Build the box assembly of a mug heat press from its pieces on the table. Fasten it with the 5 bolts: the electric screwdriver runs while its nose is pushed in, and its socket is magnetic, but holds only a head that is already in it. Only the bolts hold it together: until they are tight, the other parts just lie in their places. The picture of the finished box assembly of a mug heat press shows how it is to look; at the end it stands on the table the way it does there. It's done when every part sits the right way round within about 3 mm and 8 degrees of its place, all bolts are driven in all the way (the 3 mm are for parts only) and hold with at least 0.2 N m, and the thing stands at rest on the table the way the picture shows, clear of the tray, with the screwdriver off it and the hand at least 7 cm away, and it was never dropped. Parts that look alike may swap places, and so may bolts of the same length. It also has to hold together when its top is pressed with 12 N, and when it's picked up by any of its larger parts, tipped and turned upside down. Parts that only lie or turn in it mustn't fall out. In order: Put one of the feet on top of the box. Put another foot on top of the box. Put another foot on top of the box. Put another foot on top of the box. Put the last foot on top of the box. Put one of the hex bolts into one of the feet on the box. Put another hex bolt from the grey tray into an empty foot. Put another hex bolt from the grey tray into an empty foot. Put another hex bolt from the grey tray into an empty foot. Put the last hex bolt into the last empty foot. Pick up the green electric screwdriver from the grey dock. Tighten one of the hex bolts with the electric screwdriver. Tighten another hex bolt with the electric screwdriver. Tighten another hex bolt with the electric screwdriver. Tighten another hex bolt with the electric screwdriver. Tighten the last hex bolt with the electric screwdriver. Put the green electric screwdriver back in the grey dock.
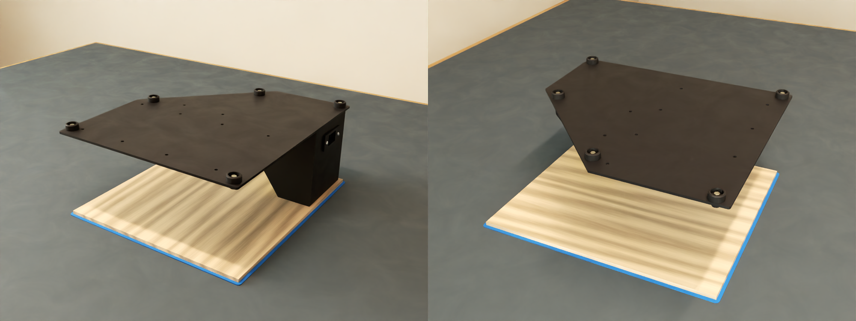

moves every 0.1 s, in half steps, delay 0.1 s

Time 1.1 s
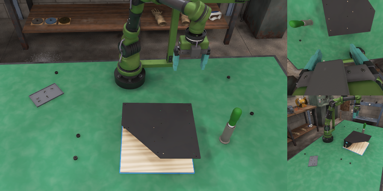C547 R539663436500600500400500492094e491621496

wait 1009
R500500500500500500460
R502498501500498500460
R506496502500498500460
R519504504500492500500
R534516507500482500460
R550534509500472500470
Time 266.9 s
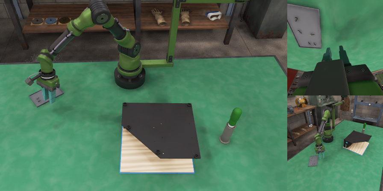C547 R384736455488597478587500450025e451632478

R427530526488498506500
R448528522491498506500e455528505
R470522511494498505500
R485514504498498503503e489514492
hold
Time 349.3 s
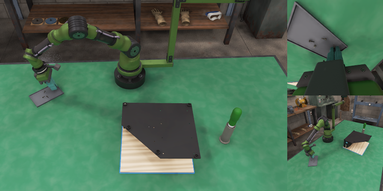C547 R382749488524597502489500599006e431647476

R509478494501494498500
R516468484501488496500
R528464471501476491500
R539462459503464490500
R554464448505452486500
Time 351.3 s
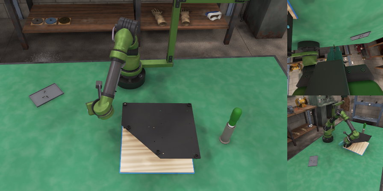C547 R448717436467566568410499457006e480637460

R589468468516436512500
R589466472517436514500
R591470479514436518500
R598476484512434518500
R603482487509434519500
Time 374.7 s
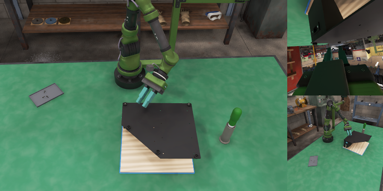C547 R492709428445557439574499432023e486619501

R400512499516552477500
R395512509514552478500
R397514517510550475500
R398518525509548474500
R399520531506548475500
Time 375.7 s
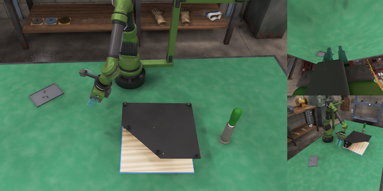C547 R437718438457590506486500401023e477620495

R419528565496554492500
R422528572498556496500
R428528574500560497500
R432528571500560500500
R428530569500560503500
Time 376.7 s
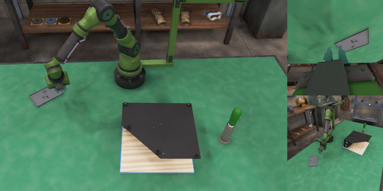C547 R395734473489593534405501469023e454630479

R414528544500550500500
R425530540500544503500
R443526531500536503500
R465520522500524500500
R481516513500512500500
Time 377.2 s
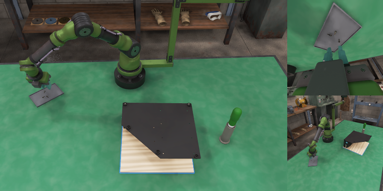C547 R374741484505593536401500513023e435644474

R491512506499506502500
R497506500
R500502500
hold
hold
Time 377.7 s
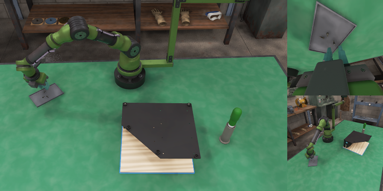C547 R371744486507594535402500520023e431647475

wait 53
R500500500500500500488
hold
hold
hold
hold
hold
hold
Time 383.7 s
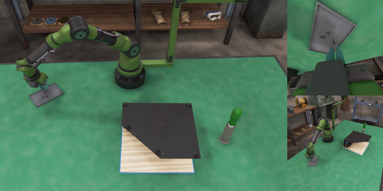C547 R371744485507594535402500520011e431647475

R500502500
R500504500
R501508498
R501512498
R500514500
R500512500
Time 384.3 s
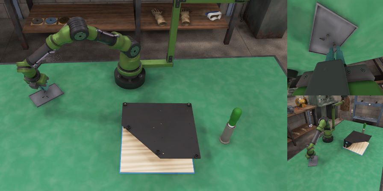C547 R371746485507594535402500520011e431648474

R500510500
R500508500
R500506500
hold
hold
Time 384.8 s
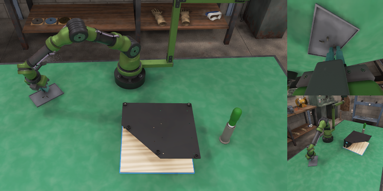C547 R371748485507594535402500520011e430649474

hold
hold
hold
hold
hold
hold
hold
R500502500
hold
hold
hold
hold
hold
hold
hold
hold
hold
hold
hold
hold
hold
hold
hold
hold
hold
hold
hold
R500502500500500500489
hold
R500504500502502501500
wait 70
R499502502
R499496502
R501486498
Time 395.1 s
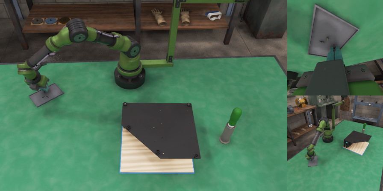C547 R371748485507593535402500521006e430649474

R510474493500502500500
R522468486501506498500
R542462476501514498500
R559460466500518500500
R574464455500522500500
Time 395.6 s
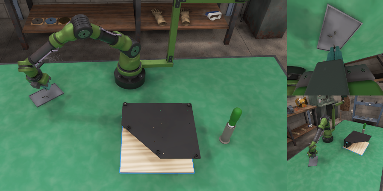C547 R378740481509593535404500527006e435645473

R584470447500526497500
R591472442500528497500
R594472442501530498500
R594472444501530498500
R593472446503530495500
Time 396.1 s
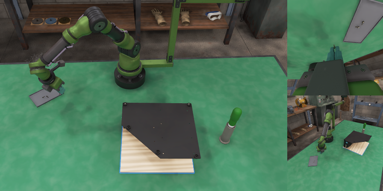C547 R402732467518593532414500550006e450636473

R591472442511530491500
R590472436519528484500
R589472431525528476500
R586472429529528467500
R587472430532530462500
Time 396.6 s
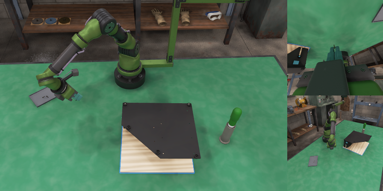C547 R426724450540583538430500572006e458635468

R589472434533530457500
R593468439532530452500
R596464441531530451500
R594466442528526451500e455536490
R589472441525522451500e445538498
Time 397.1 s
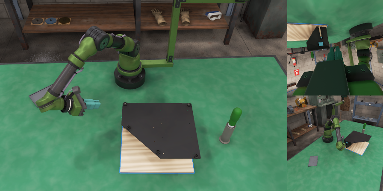C547 R452715433578546543452500588006e452647458

R587474444523516450500e446544496
R583474446521510451500e455552490
R572480448517506456500e466558483
R561488453515504462500e475560480
R547496462512502469500
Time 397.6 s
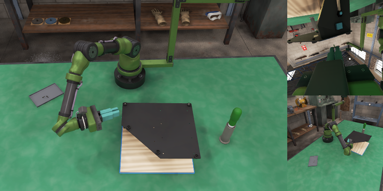C547 R474708418592500539461500592006e440660455

R533502472509502477500e490546483
R519506484505502486500
R507508493
R501506498
Re493504503
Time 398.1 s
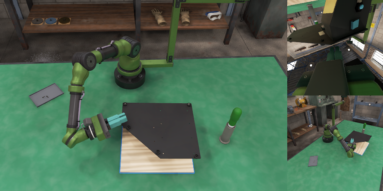C547 R480709413591484538462500592006e438670451

hold
hold
hold
R500500500
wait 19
R502500494
R507500483
R513500475
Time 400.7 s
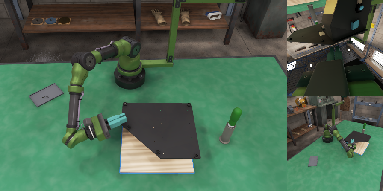C547 R480709412591484538462500592006e437670451

R514502473
R512506477
R508508486
R502510494
R500512497
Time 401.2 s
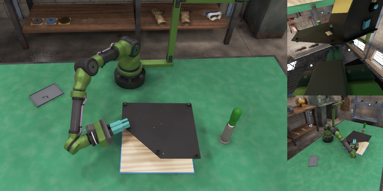C547 R483710407591484538461500592006e440675448

R500508500
R500504500
R500502500
R503502500
R502502501
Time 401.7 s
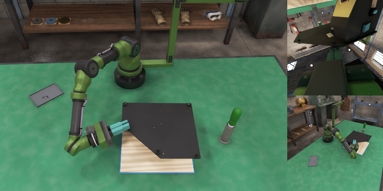C547 R483712406591484538462500592006e440676447

hold
R499502502
R499502502
R497502500
hold
R498502499
R500500497
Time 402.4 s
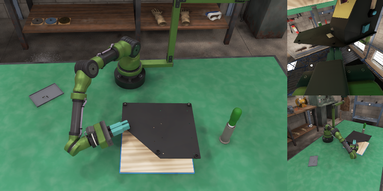C547 R483713406591484538462500592006e440677447

R502500497
R504500498
R503502502
R502502504
R499502504
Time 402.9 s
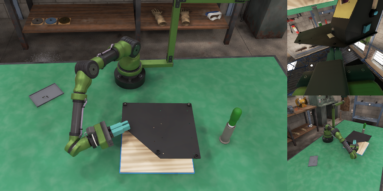C547 R483713406591484538462500592006e440677447

R497502505
R495504504
R496504499
R497502498
R498502496
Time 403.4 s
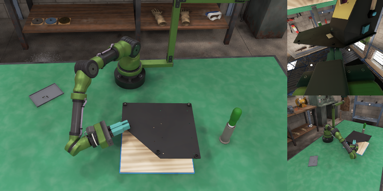C547 R483713407591484538462500592006e439677447

hold
R501502498
R503502500
R502502501
hold
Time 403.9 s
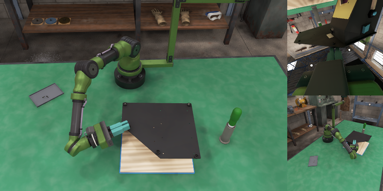C547 R483713406591484538462500592006e440677447

hold
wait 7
Re460524521
hold
hold
hold
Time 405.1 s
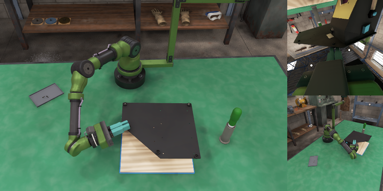C547 R483713406591484538462500592006e435680450

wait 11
R499502502500500500514
R499502502500500500505
hold
hold
R500500500
hold
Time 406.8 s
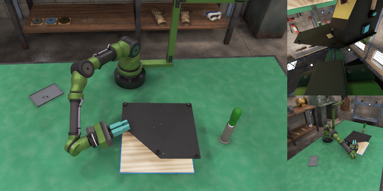C547 R483713406591484538462500592012e434680450

hold
hold
hold
hold
hold
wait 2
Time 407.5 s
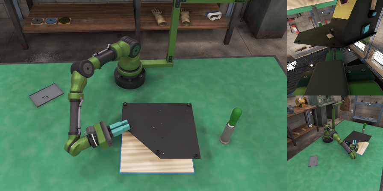C547 R483713406591484538462500592011e435680450

hold
hold
hold
hold
hold
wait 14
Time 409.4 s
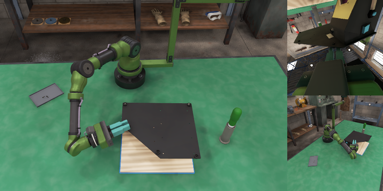C547 R483713406591484538462500592011e435680450

hold
hold
hold
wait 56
R500500500500500500512
R500496500
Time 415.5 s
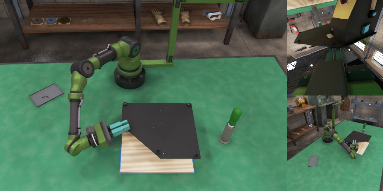C547 R483713406591484538462500592011e435680450

R500490500
R491484506498500506500
R479482512494500515500
R462488522489500526500
R446494535485500538500
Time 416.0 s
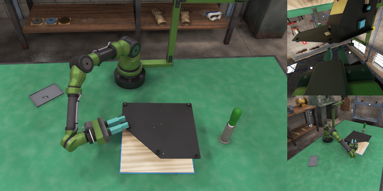C547 R480710408592493538462500592023e434675452

R430504543482504549500
R417516547479510556500
R415524547481520560500
R416528545484528560500
R419528541490538559500
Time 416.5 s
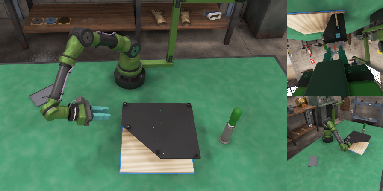C547 R459713420587543524473499596023e435651466

R422526537494546557500
R423524538498552555500
R425524542503554554500
R427524544510554554500
R426522541514554552500
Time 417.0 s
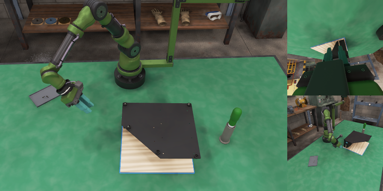C547 R438720431555583490521498598023e449630483

R425522540519554548500
R424522541523556546500
R423524543526558539500
R418526542527560531500
R414528544521564522500
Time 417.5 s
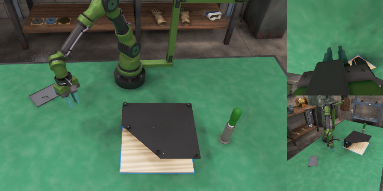C547 R418727443511599492569498573023e460624489

R413530546515568513500
R411532549510570507500
R408532550505570503500
R408530552502570501500e444532482
R412530550500572500500
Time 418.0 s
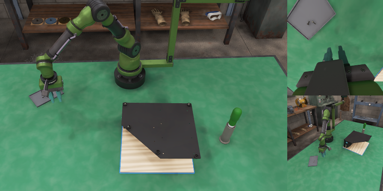C547 R393735456501600500599500516023e452630481

R417530547499568502500
R423532543499562502500
R433528535500552500500
R449524527502540501500
R468520517502526501500
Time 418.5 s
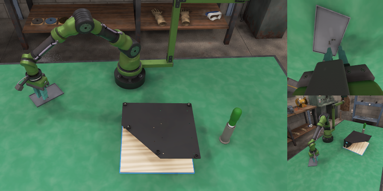C547 R373743467501600500592499460023e437641477

R484514508499512502500e491516489
R495508504499504502500
hold
hold
hold
hold
